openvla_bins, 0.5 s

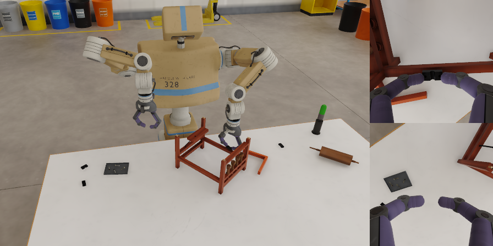R -166 22 1318, 0 82 57, 95 18 -26, 20, tips 0 -19 130, 0 18 130. L 221 123 1451, -2 82 57, -76 -38 52, 25, tips 0 23 130, 0 -19 131. Base. Camera 1006, 1 -83 -56

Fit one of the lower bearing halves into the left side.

128 128 128 128 128 128 41 128 128 128 128 128 128 128 133 130 125 129 124 20 128 128 128 128 128 128 128 128 128
